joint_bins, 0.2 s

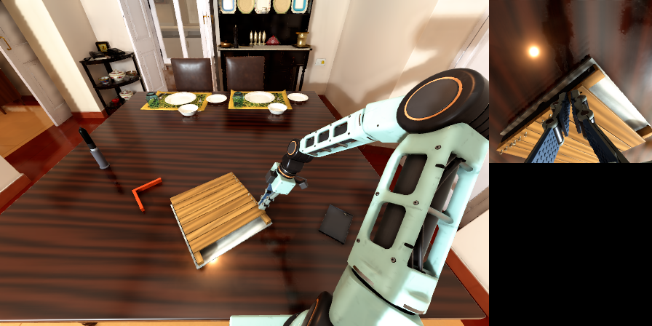R joints 40 43 44 112 -11 38 -90, 473 57 65, -3 37 -93, -100 -7 0, 6. Torso joints 303. Base. Camera 5 134 688, 75 -1 -66, -1 -100 0

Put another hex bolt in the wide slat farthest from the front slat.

127 129 128 126 128 130 129 39 128 128 128 128
